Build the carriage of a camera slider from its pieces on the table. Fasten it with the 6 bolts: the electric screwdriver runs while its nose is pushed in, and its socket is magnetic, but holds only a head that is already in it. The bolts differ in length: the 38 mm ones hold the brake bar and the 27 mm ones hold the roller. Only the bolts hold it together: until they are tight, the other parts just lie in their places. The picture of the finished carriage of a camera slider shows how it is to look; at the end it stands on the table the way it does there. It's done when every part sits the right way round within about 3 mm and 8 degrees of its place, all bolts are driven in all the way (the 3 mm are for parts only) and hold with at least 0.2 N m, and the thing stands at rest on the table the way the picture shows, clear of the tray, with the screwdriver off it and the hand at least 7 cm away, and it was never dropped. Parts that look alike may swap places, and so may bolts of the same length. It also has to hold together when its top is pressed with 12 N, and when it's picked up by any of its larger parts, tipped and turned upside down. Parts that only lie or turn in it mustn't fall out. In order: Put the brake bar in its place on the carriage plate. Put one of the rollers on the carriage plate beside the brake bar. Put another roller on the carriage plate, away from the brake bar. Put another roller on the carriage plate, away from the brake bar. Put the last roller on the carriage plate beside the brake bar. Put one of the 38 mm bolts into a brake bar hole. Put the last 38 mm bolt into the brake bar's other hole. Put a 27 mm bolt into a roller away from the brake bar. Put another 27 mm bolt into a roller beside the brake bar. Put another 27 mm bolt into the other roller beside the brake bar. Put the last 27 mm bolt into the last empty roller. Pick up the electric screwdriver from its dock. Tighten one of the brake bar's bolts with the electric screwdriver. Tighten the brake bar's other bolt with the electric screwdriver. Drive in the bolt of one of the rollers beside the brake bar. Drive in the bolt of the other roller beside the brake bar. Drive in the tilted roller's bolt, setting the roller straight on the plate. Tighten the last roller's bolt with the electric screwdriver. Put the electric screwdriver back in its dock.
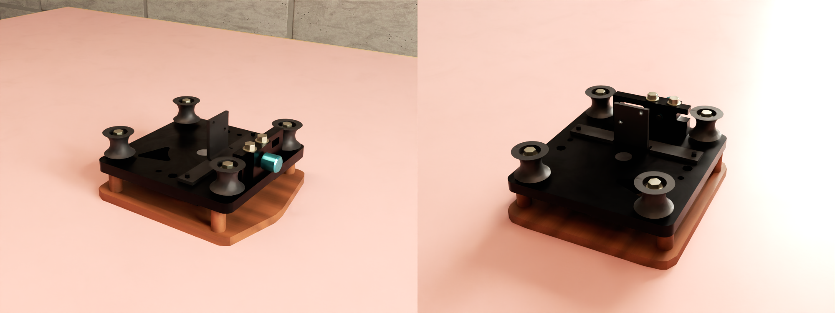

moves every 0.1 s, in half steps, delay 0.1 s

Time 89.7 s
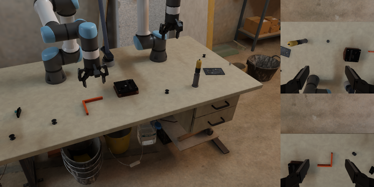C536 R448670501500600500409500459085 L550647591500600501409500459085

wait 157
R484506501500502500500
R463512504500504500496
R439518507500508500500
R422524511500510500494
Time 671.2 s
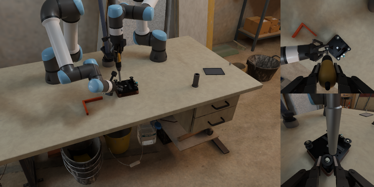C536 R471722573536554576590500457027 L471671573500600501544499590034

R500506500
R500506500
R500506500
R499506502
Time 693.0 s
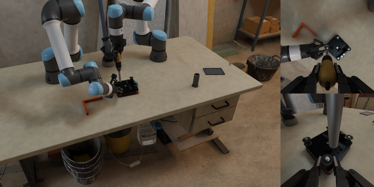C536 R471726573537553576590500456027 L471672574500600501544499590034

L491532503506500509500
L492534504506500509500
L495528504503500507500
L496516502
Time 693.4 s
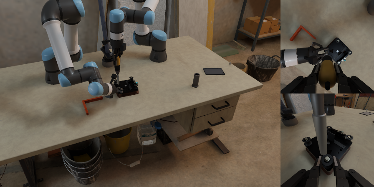C536 R471726573537553576590500456027 L469679574494600504544498590034

hold
hold
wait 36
L504500498
L509506497
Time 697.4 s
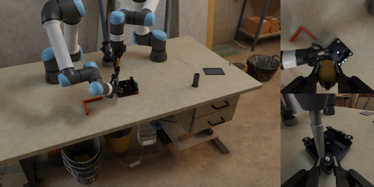C536 R471726573537553576590500456027 L469679574494600504544499590034

L511510495
L511508495
L508506496
L506504499
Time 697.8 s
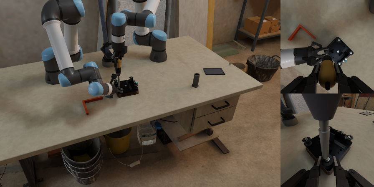C536 R471726573537553576590500456027 L471681574494600505544498590034

L502504501
L500500500
hold
hold
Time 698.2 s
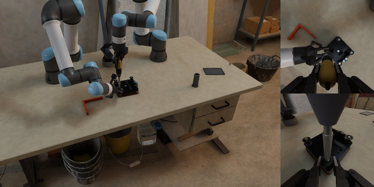C536 R471726573537553576590500456027 L472682573494600504544499590034

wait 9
L500500500
L500502500
L502506501
R498502499 L502508501
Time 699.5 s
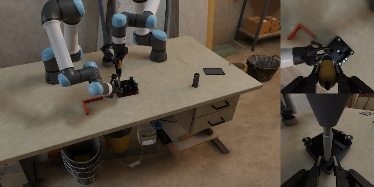C536 R471726573537553576590500456027 L472683573494600504544499590034

L500512500
L499514502
hold
hold
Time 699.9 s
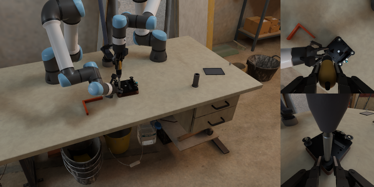C536 R471726573537554576590500456027 L472684574494600504544499590034

L500504500
L500500500
hold
hold
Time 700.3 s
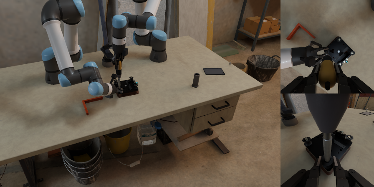C536 R471726573537554576590500456027 L472684574494600504544499590034

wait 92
L500500500
L500502500
L502506501
hold
L500506500
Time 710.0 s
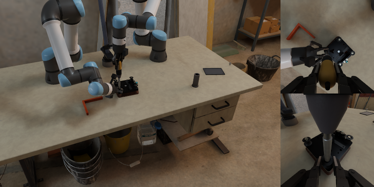C536 R471726572537554576590500456027 L472684574494600504544499590034

hold
L502506501
L502506501
L502508501
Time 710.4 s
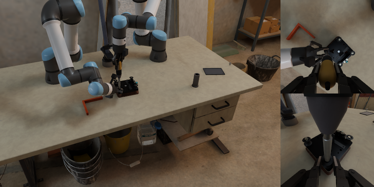C536 R471726572537554576590500456027 L472685574494600504544499590034

hold
hold
hold
hold
